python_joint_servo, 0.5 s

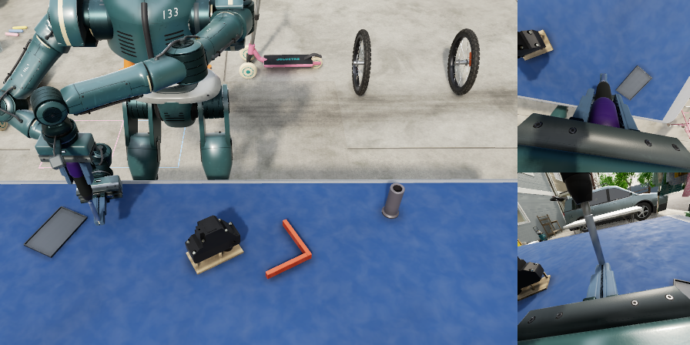R joints 32 44 -83 109 -51 -59 -76, 487 -129 91, 97 18 -15, 18 -98 0, 2. L joints 99 -16 -96 47 -78 90 60, 499 -129 261, 0 1 -100, -3 -100 -1, 35. Torso joints 407. Base. Camera 1233 290 1035, -69 -1 -72, 0 100 -1
right.servo_j([0.557, 0.766, -1.442, 1.907, -0.888, -1.031, -1.325])
right.gripper.move(0.002)
left.servo_j([1.725, -0.274, -1.671, 0.812, -1.364, 1.575, 1.051])
left.gripper.move(0.035)
torso.move(0.407)
base.move(0.000, 0.000, 0.000)

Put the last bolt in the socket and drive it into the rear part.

right.servo_j([0.545, 0.773, -1.446, 1.922, -0.899, -1.042, -1.325])
right.gripper.move(0.010)
left.servo_j([1.729, -0.266, -1.668, 0.827, -1.364, 1.569, 1.059])
left.gripper.move(0.000)
